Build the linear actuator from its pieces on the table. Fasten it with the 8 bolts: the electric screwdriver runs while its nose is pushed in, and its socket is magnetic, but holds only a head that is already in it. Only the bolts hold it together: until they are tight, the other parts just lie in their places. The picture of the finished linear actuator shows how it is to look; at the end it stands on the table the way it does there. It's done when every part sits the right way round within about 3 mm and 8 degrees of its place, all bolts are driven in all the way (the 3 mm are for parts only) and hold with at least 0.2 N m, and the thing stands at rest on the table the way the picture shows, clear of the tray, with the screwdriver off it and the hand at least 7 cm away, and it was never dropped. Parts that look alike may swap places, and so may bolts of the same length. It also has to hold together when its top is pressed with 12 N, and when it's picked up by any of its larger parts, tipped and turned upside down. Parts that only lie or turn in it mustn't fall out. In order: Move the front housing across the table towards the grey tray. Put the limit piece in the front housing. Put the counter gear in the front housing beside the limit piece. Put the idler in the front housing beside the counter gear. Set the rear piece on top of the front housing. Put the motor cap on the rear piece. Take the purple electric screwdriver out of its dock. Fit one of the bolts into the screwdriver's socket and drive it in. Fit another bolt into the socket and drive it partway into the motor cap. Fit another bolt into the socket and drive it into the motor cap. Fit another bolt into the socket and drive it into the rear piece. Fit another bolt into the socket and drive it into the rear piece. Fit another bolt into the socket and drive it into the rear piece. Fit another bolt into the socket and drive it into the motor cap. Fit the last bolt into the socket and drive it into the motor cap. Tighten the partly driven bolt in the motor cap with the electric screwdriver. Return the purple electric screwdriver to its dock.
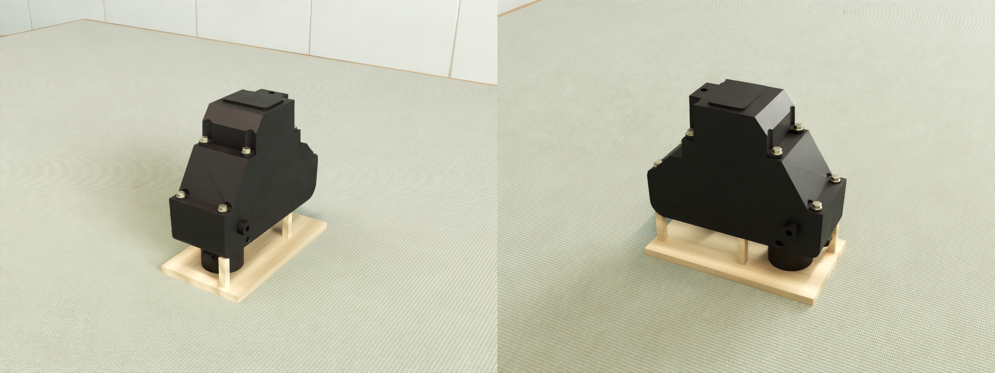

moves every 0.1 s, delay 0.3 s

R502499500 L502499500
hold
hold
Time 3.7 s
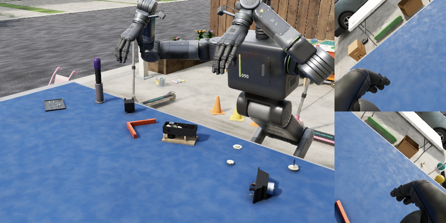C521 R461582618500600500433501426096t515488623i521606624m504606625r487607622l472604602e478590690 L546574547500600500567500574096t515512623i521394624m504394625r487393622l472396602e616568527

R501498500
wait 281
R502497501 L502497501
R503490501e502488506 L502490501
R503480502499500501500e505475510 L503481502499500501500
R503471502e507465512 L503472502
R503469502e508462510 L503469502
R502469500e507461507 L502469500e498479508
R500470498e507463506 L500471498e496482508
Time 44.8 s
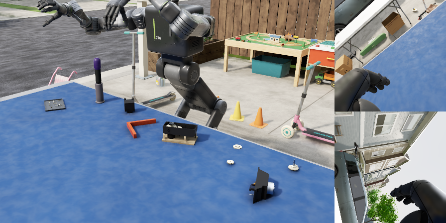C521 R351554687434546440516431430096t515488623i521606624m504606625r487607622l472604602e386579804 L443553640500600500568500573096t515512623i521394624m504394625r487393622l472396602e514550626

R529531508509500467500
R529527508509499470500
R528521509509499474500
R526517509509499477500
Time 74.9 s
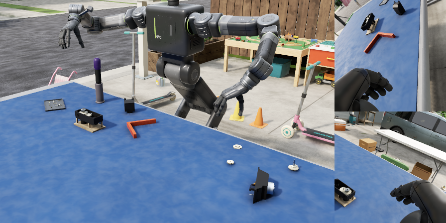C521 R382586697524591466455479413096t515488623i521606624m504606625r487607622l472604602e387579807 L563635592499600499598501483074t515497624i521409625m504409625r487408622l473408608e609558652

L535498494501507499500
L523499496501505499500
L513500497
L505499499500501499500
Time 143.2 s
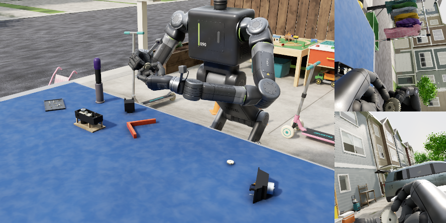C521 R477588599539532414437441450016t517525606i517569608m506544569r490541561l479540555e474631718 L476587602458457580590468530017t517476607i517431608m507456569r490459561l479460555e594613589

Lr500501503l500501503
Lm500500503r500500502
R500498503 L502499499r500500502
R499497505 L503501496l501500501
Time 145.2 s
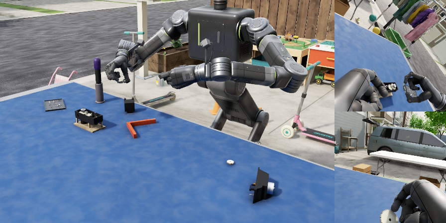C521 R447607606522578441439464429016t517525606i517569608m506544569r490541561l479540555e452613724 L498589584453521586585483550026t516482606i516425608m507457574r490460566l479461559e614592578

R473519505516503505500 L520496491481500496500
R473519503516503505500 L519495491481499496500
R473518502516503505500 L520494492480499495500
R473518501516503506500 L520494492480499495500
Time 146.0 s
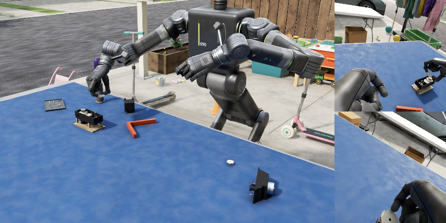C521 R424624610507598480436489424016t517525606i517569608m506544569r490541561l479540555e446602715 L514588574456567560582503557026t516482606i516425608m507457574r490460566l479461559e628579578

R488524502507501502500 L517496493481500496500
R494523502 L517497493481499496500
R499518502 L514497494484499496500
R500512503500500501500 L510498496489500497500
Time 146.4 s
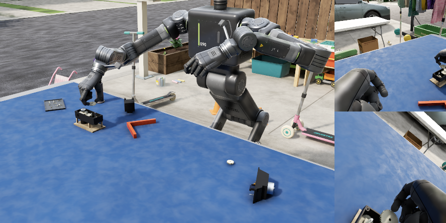C521 R415633611501600498434499425016t517525606i517569608m506544569r490541561l479540555e446599707 L521587569460583540582513555026t516482606i516425608m507457574r490460566l479461559e634574580

R500505502 L505499499494500499500
L502499500
hold
hold
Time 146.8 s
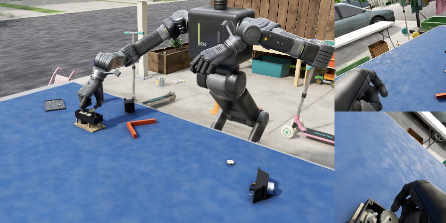C521 R414640612500600500434500425016t517525606i517569608m506544569r490541561l479540555e448601707 L526587566463590522583520553026t516482606i516425608m507457574r490460566l479461559e638571581

R500499501
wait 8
Rt499501500
hold
hold
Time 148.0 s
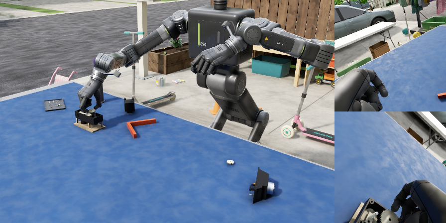C521 R414641612500600500434500425016t517525606i517569608m506544569r490541561l479540555e448602707 L526587566463590522582521553026t516482606i516425608m507457574r490460566l479461559e639571582

hold
Rt500501499
hold
hold
hold
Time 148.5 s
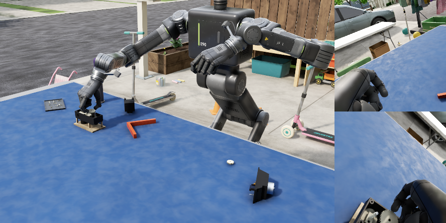C521 R414641612500600500434500425016t516525607i517568608m506544569r490541561l479540555e448602707 L526587566463590522582521553026t516482606i516425608m507457574r490460566l479461559e639571582

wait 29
R500499501498500499500
R500499502495500498500
R499500503492500497500
R499500503491500497500
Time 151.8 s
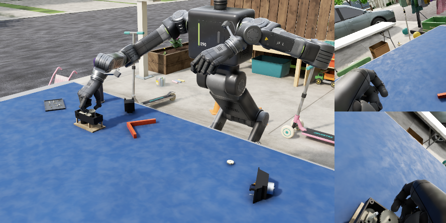C521 R414641612500600500434500425016t517525606i517568608m506544569r490541561l479540555e448602707 L526587566463590522582521553026t516482606i516425608m507457574r490460566l479461559e639571582

R499501503492500497500
R500500502494499498500
hold
hold
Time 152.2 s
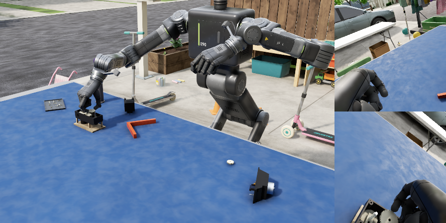C521 R414641612503600491434496425016t517525606i517568608m506544569r490541561l479540555e448604711 L526587566463590522582521553026t516482606i516425608m507457574r490460566l479461559e639571582

hold
hold
hold
hold
hold
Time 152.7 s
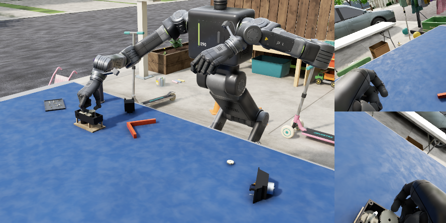C521 R414641612505599486435493425016t517525606i517568608m506544569r490541561l479540555e448605713 L526587566463590522582521553026t516482606i516425608m507457574r490460566l479461559e639571582

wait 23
Rt501501499
hold
hold
hold
Rt499501499
hold
hold
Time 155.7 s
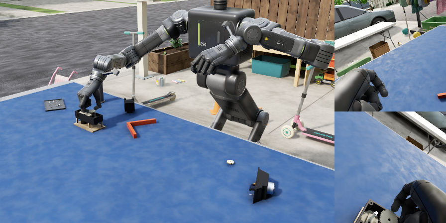C521 R414641612505599486435493425016t518525606i517568608m506544569r490541561l479540555e448605713 L526587566463590522582521553026t516482606i516425608m507457574r490460566l479461559e639571582

hold
hold
R500500501
R500501501500501499500
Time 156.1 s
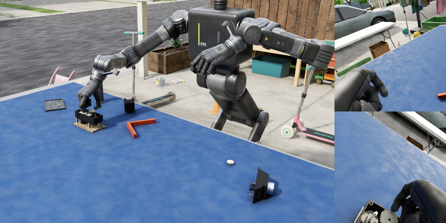C521 R414641612505599486435493425016t517525606i517568608m506544569r490541561l479540555e448605713 L526587566463590522582521553026t516482606i516425608m507457574r490460566l479461559e639571582

R500502501500501498500
R501502502
R500502502
R500501502
R499502501
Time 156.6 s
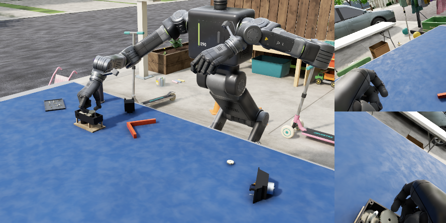C521 R414642612506599486434494425016t517525606i517568608m506544569r490541561l479540555e448605712 L526587566463590522582521553026t516482606i516425608m507457574r490460566l479461559e639571582

R500503501
R500499501t500501500
hold
hold
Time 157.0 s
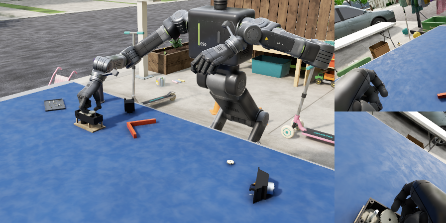C521 R414643612507599486434494425016t517525606i517568608m506544569r490541561l479540555e448605713 L527587566463590521582521553026t516482606i516425608m507457574r490460566l479461559e639571582

hold
hold
hold
hold
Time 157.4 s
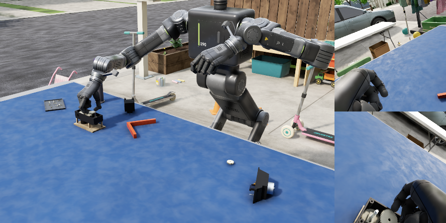C521 R414643612507599486434494425016t517525606i517568608m506544569r490541561l479540555e448605713 L526587566463590522582521553026t516482606i516425608m507457574r490460566l479461559e639571582

hold
R500499501
hold
R500500501
hold
R501501501
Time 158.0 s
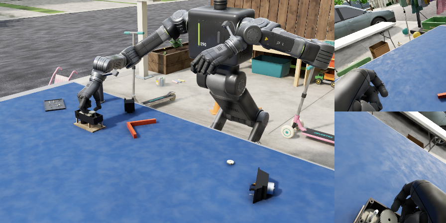C521 R414643612507599486434494425016t517525606i517568608m506544569r490541561l479540555e448605713 L526587566463590522582521553026t516482606i516425608m507457574r490460566l479461559e639571582

hold
hold
R501500501
hold
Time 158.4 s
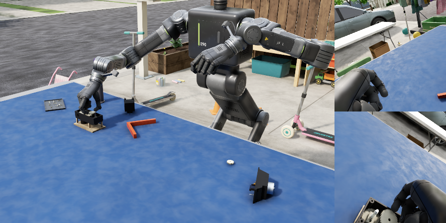C521 R414643612507599486434494425016t517525606i517568608m506544569r490541561l479540555e448605713 L526587566463590522582521553026t516482606i516425608m507457574r490460566l479461559e639571582

R500500500
R500500500t499501499
hold
R499500501
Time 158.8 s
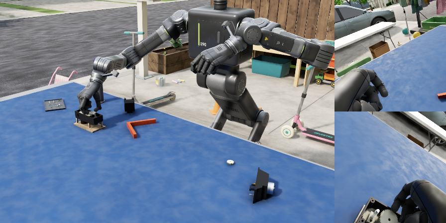C521 R414643612507599486434494425016t517525606i517568608m506544569r490541561l479540555e449606713 L526587566463590522582521553026t516482606i516425608m507457574r490460566l479461559e639571582

R499500501t500501499
R500500501
hold
hold
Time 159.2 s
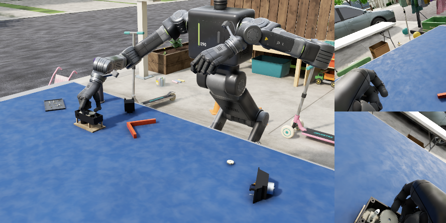C521 R414644612507599486434494425016t517525606i517568608m506544569r490541561l479540555e449606712 L526587566463590522582521553026t516482606i516425608m507457574r490460566l479461559e639571582

hold
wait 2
Re513516493
hold
Ri500499500
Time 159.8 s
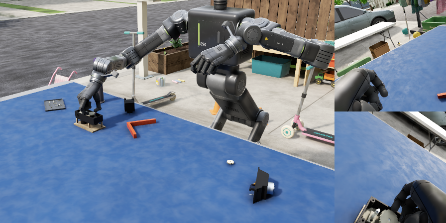C521 R414644612507599486434494425016t517525606i517568608m506544569r490541561l479540555e449606712 L526587566463590522582521553026t516482606i516425608m507457574r490460566l479461559e639571582

Rt500499500i500500499
Ri500501500
Rt500498500i500502500
R500499501t499495500i499506500m500500502r500500502l500500501
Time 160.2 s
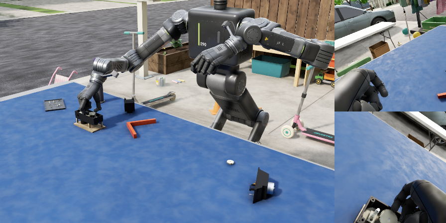C521 R414644612507599486434494425016t517525606i517568608m506544569r490541561l479540555e452610711 L527587566463590522582521553026t516482606i516425608m507457574r490460566l479461559e639571582

Ri499506500m500500504l500499502
Rm500500504r500499503l500499503
Rm500500503r500500502
R500497502m500500502r500500502l500500502
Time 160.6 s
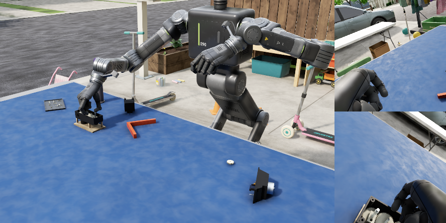C521 R414644612507599486434494425020t517522606i517571608m506544569r490541561l479540555e452610711 L526587566463590522582521553026t516482606i516425608m507457574r490460566l479461559e639571582

R500493502r500500502
R500487501
R500481500
R501481501
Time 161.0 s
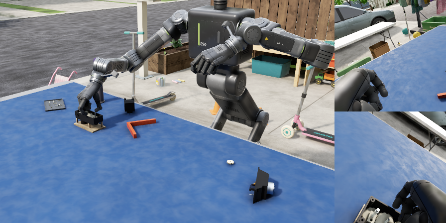C521 R414644612507599486434494425025t516519606i516575608m506543573r490540565l478539558e452610711 L526587566463590522582521553026t516482606i516425608m507457574r490460566l479461559e639571582

R501485501
R500491502
R500495501
hold
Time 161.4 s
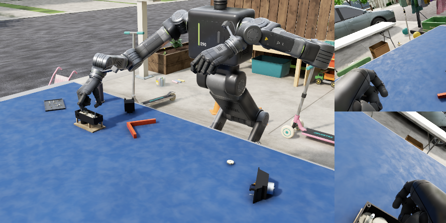C521 R414638612506599486434494425025t516519606i516575608m506543574r490540566l478539559e451608710 L526587566463590522582521553026t516482606i516425608m507457574r490460566l479461559e639571582

hold
hold
R500499501
hold
hold
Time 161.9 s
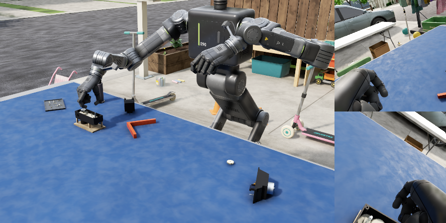C521 R414636612507599486434494425025t516519606i516575608m506543574r490540566l478539559e450607710 L526587566463590522582521553026t516482606i516425608m507457574r490460566l479461559e639571582

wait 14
Rt500499500
Rt502503501i500503503
Rt507519503i502512510m500499498r500500499
Rt514540498i506524513m500498495r500500498l500499499
Rt514548491i510528509m499498493r500498495
Rt510536488i510520503r499499496l500499497
Rt503520491m500499495
Rt502510494i503503500m500499498r500500498
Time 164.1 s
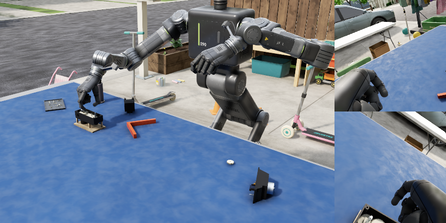C521 R414636612507599486434494425014t523537609i518589619m506542572r490540565l478539559e450607710 L526587566463590522582521553026t516482606i516425608m507457574r490460566l479461559e639571582

Rl500500499
Rt500502498m500499499r500499499
Rt500502498r500499499l500499499
R501499503501500500500r500499499
